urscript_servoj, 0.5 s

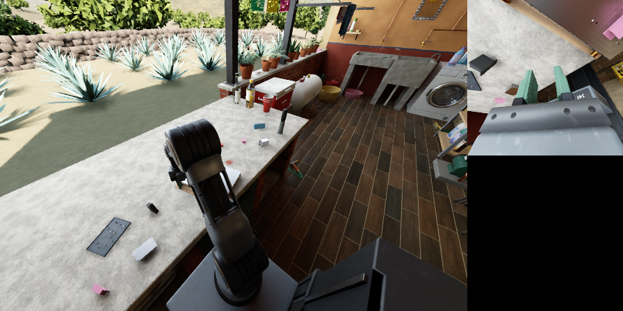R joints 15 28 105 3 56 18, 469 -102 134, -14 9 -99, -58 -82 1, 32. Torso joints 458. Base. Head -50 42. Camera -6 102 733, 48 -57 -67, -77 -64 0
servoj([0.2661, 0.4887, 1.8281, 0.0557, 0.9810, 0.3146])
rq_move(169)
set_torso([0.458])
set_base([0.000, 0.000, 0.0000])
set_head([-0.8735, 0.7328])

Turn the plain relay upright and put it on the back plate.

servoj([0.0408, 0.6642, 1.5756, 0.0280, 1.1672, 0.0994])
set_head([-0.8715, 0.7340])
